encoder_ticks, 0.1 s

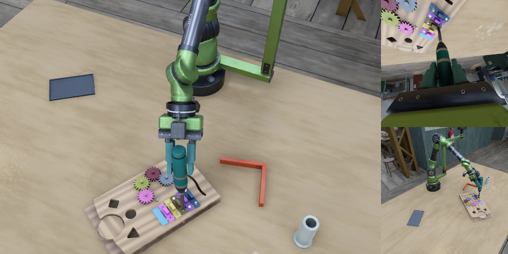R joints -54 14 -42 114 -133 -23 152, 469 156 194, 59 25 -77, -30 95 8, 36. Camera 936 397 993, -57 -26 -78, -42 91 0
1437,2206,1574,3343,535,1781,3775,36

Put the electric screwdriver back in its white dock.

1419,2244,1548,3292,510,1717,3847,0
